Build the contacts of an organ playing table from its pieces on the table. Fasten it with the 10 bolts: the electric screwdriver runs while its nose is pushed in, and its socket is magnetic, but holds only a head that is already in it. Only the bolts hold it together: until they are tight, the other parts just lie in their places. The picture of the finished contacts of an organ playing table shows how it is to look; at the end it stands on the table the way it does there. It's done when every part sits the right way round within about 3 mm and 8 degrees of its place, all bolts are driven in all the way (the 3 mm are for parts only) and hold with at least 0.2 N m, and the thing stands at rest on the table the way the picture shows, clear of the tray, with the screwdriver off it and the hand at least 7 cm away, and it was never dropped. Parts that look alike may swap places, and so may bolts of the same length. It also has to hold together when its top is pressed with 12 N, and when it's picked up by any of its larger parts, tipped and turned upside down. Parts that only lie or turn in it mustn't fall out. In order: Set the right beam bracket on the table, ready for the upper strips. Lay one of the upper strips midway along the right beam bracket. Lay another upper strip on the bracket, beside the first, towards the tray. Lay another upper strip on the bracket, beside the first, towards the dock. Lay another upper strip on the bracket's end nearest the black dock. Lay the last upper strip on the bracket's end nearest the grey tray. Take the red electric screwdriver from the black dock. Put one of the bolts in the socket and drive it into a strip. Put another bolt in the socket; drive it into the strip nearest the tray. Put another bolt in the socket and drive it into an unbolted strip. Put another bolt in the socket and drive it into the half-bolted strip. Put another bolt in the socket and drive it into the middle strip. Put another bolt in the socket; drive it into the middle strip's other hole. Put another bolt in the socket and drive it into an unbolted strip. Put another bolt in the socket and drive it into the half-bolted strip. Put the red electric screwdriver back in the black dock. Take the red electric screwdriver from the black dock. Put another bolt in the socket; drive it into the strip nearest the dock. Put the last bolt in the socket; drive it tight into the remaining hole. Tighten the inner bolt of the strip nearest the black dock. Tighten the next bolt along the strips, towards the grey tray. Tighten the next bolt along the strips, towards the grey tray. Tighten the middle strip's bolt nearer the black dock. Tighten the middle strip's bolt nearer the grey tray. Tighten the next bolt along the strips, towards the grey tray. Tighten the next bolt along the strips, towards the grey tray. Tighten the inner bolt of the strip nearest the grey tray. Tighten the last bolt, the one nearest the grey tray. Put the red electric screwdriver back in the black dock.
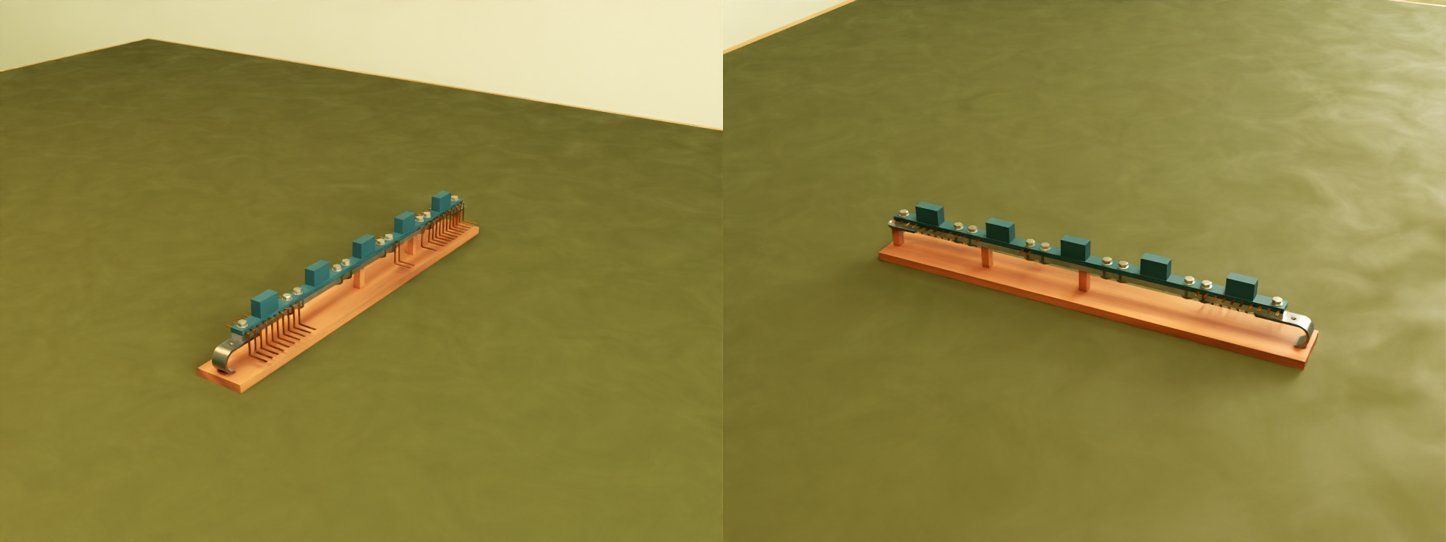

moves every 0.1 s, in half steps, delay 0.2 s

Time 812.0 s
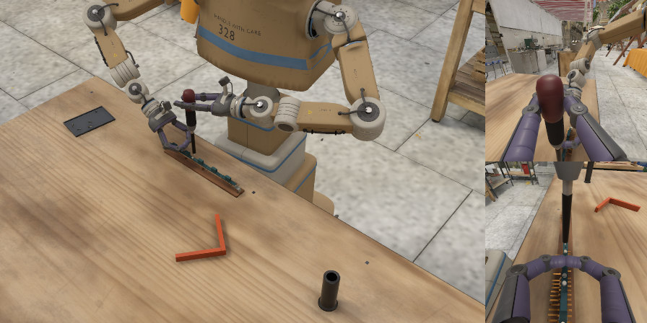C542 R451779575561556444433500426000t500493629i500504630e388712659 L459731578410506544543497590013t500492650i500462657e579722537

L503510497t508452461i492562483
L502508500t508452461i492561483
L502504502t508452461i492561483
Lt508452461i492561483
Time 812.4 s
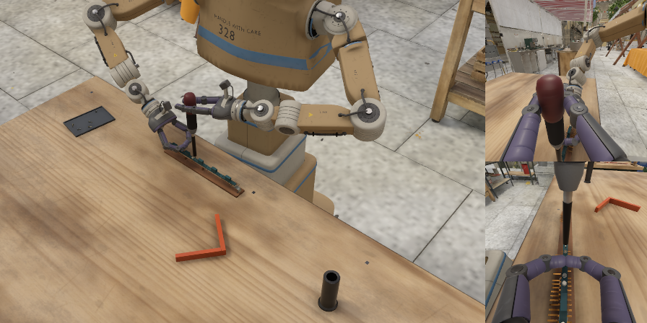C542 R451779575561556444433500426000t500493629i500504630e388712659 L459734578410506544544497590012t500492650i500464657e580722537

Lt508452461i492561483
Lt508452461i492561483
Lt508452461i492561483
Lt508452461i492561483
Lt508452461i492561484
Lt508452461i492561484
Lt508452461i492561484
Lt508452461i492562483
Lt508452461i492562483
Lt508452461i492562483
Lt508452461i492562483
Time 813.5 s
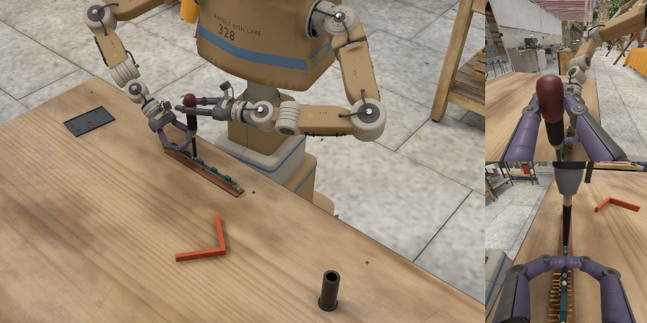C542 R451779575561556444433500426000t500493629i500504630e388712659 L459734578410506544543497590012t500492650i500464657e580723538

Lt508452461i492561483
Lt508452461i492561483
Lt508452461i492561483
Lt508452461i492561483
Lt508452461i492561483
Lt508452461i492561483
Lt508452461i492561483
L502500502t508452461i492561483
L502504500t508452461i492561484e498498498
L502504500t508452461i492561484
L500500502t508452461i492561484
Lt508452461i492562483
Lt508452461i492562483
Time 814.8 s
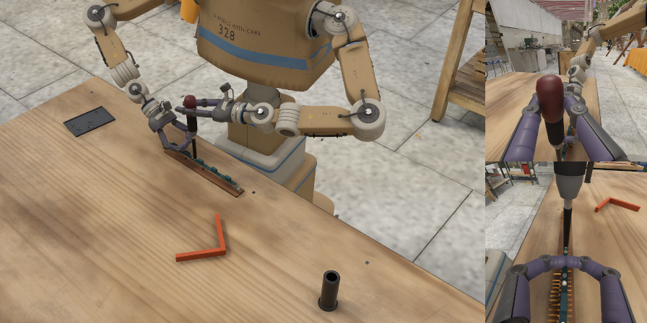C542 R451779575561556444433500426000t500493629i500504630e388712659 L459735577410506544543497590013t500492650i500462657e580723538

Lt508452461i492562483
Lt508452461i492562483
Lt508452461i492561483
Lt508452461i492561483
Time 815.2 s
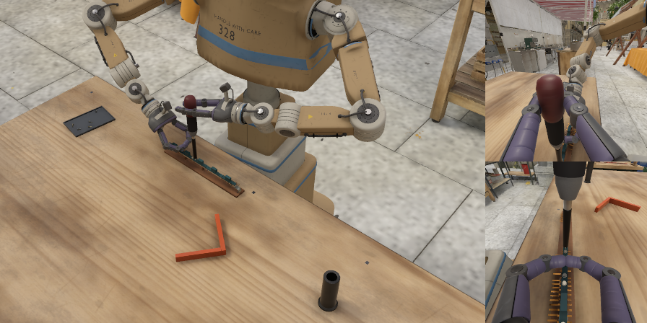C542 R451779575561556444433500426000t500493629i500504630e388712659 L459736578410506544543497590012t500492650i500464657e580723538

Lt508452461i492561483
Lt508452461i492561483
Lt508452461i492561483
Lt508452461i492561483
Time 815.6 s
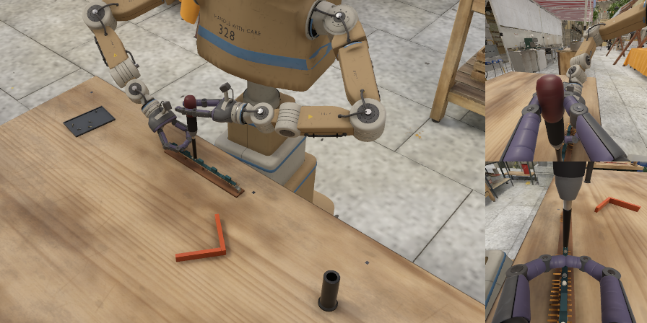C542 R451779575561556444433500426000t500493629i500504630e388712659 L459735578410506544543497590012t500492650i500464657e580723538

Lt508452461i492561483
Lt508452461i492561484
Lt508452461i492561484
Lt508452461i492561484
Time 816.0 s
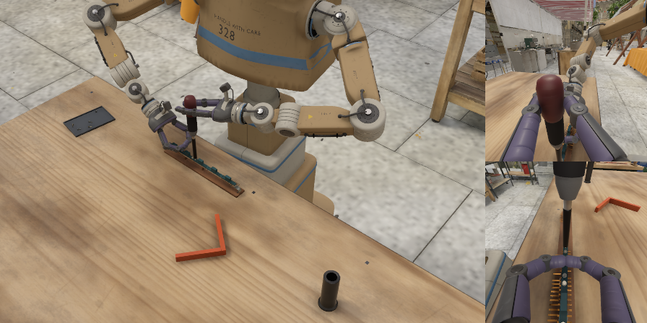C542 R451779575561556444433500426000t500493629i500504630e388712659 L459735578410506544543497590012t500492650i500464657e580723538

Lt508452461i492562483
Lt508452461i492562483
Lt508452461i492562483
Lt508452461i492562483
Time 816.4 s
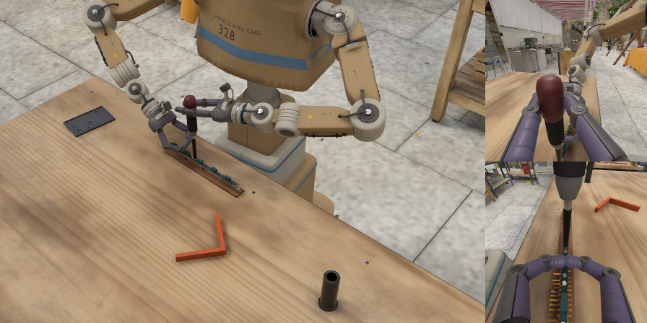C542 R451779575561556444433500426000t500493629i500504630e388712659 L459735578410506544543497590013t500492650i500463657e580723538

Lt508452461i492561483
Lt508452461i492561483
Lt508452461i492561483
Lt508452461i492561483
Lt508452461i492561483
Lt508452461i492561483
Lt508452461i492561483
Lt508452461i492561483
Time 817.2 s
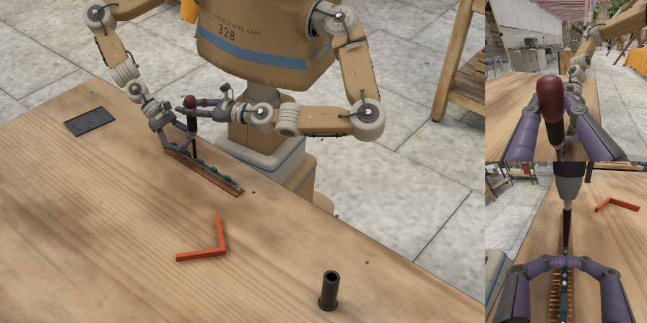C542 R451779575561556444433500426000t500493629i500504630e388712659 L459735578410506544543497590012t500492650i500464657e580723538

Lt508452461i492561484
Lt508452461i492561484
Lt508452461i492561484
Lt508452461i492562483
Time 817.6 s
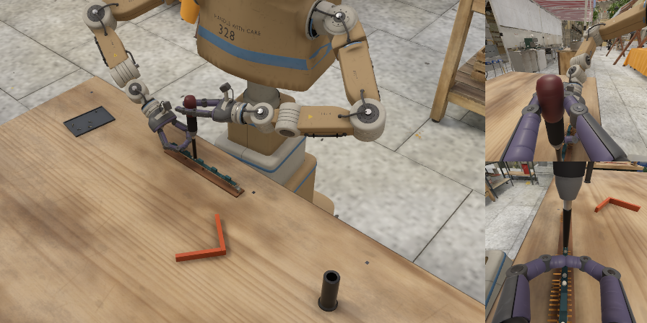C542 R451779575561556444433500426000t500493629i500504630e388712659 L459735578410506544543497590012t500492650i500464657e580723538

Lt508452461i492562483
Lt508452461i492562483
Lt508452461i492561483
Lt508452461i492561483
Lt508452461i492561483
Lt508452461i492561483
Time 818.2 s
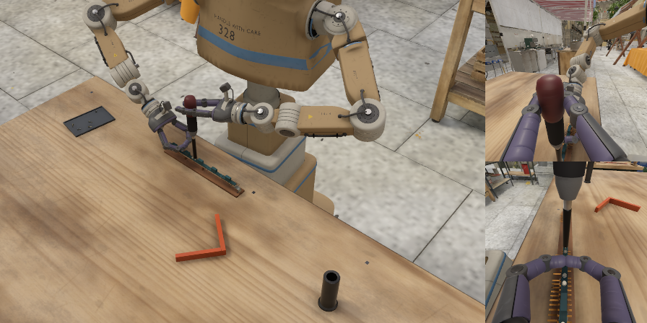C542 R451779575561556444433500426000t500493629i500504630e388712659 L459735578410506544543497590012t500492650i500464657e580723538

Lt508452461i492561483
Lt508449457i492560484
Lt508451459i492560484
Lt508449457i492560484
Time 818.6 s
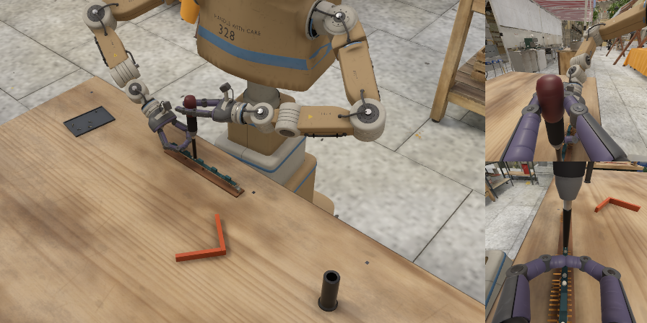C542 R451779575561556444433500426000t500493629i500504630e388712659 L459735578410506544543497590012t500492650i500464657e580723538

Lt508450458i492560484
Lt508451459i492560484
Lt508452461i492560484
Lt508452461i492560484
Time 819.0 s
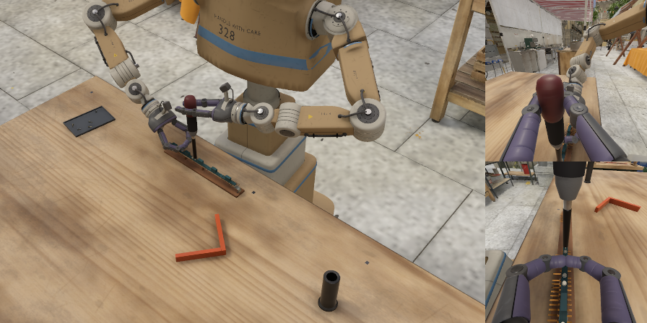C542 R451779575561556444433500426000t500493629i500504630e388712659 L459735578410506544543497590012t500492650i500464657e580723538

Lt508451459i492560484
L500500500t508452460i492560484
L500504500t508449456i492560484
Lt508450458i492560484
Lt508452461i492560484
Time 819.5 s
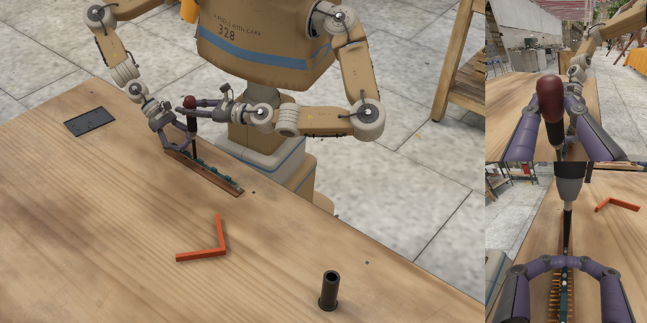C542 R451779575561556444433500426000t500493629i500504630e388712659 L459736577410506544543497590011t500492650i500464657e580723538

Lt508451459i492560484
Lt508450458i492560484
Lt508450458i492560484
Lt508452460i492560484
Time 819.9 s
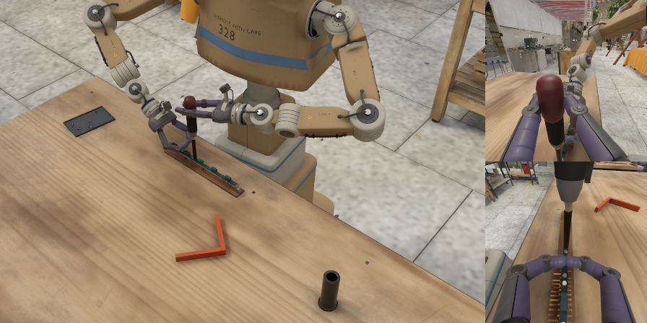C542 R451779575561556444433500426000t500493629i500504630e388712659 L459736577410506544544498590012t500492650i500464657e580723538

Lt508449456i492560484
Lt508450458i492560484
Lt508452461i492560484
Lt508451459i492560484
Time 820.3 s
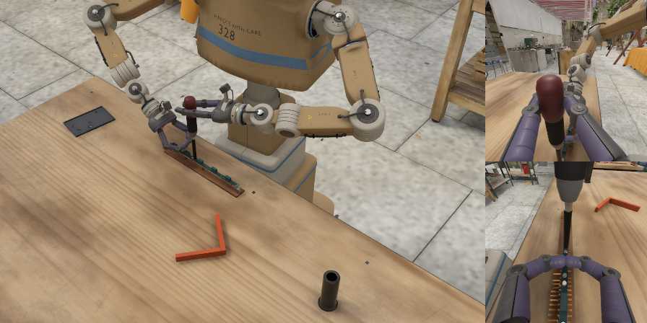C542 R451779575561556444433500426000t500493629i500504630e388712659 L459736577410506544543498590012t500492650i500464657e580723538

Lt508450458i492560484
Lt508450458i492560484
Lt508452461i492560485
Lt508449457i492560485
Lt508450458i492560485
Lt508452460i492561484
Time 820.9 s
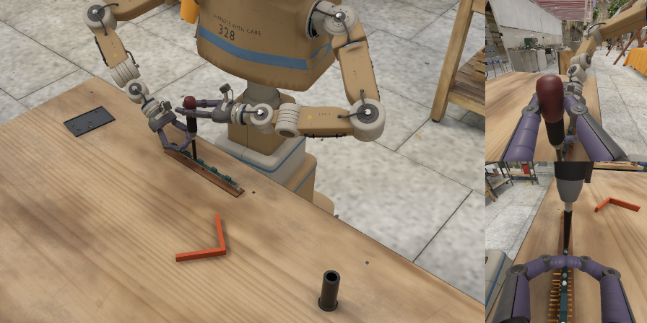C542 R451779575561556444433500426000t500493629i500504630e388712659 L459736577410506544543498590012t500492650i500463657e580723538

Lt508452461i492561484
Lt508452460i492562484
Lt508450456i492561484
Lt508450458i492561484
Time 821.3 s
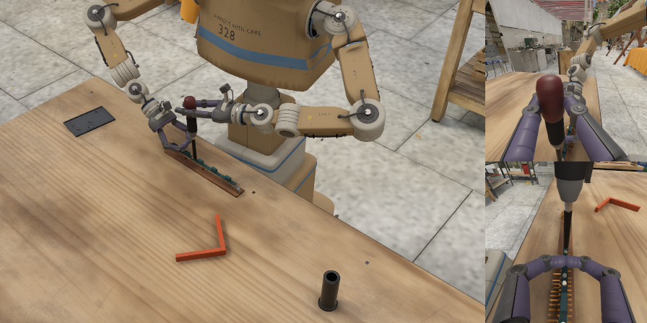C542 R451779575561556444433500426000t500493629i500504630e388712659 L459736577410506544543498590012t500492650i500463657e580723538

Lt508452461i492561484
L503500503t508451459i492561483
L503504503t508452460i492562483
L502506502t508452461i492562483
